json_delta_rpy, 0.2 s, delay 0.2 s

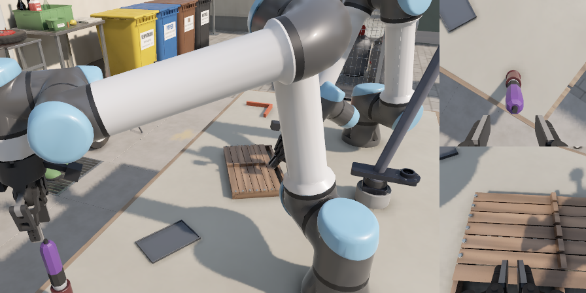R 307 9 843, 51 29 -81, 50 -87 1, 10. L 594 673 1015, 0 0 -100, -55 84 0, 50. Camera 72 1046 1454, 34 -82 -47, -93 -38 -2

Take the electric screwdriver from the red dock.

{"right": {"position": {"x": -0.1, "y": -0.1, "z": 0.0}}, "left": {"position": {"x": -1.0, "y": 0.0, "z": -10.1}}}
